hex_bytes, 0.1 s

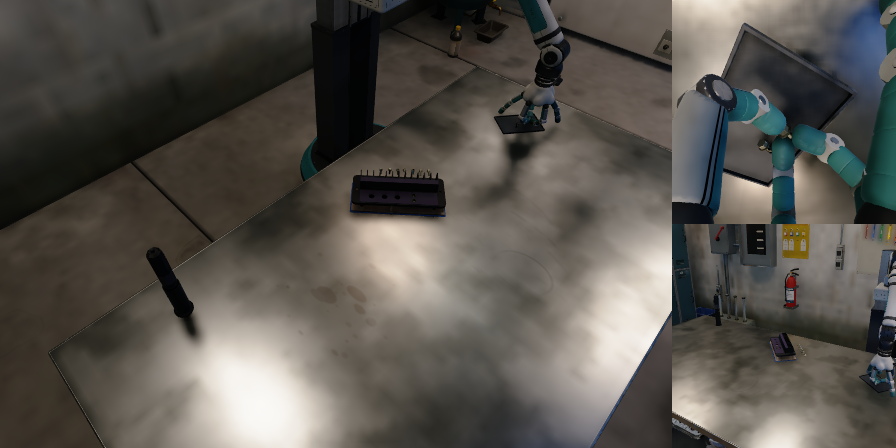R 662 954 1274, 0 100 0, -30 0 -96, 11, tips 0 -12 130, 95 -31 142, 9 11 131, -9 11 131, -95 -31 142. Base. Camera 973, -1 76 65, 100 1 0

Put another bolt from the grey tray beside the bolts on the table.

7D7821801800800800F0F800800800800800800800800800800800800800800800800800800
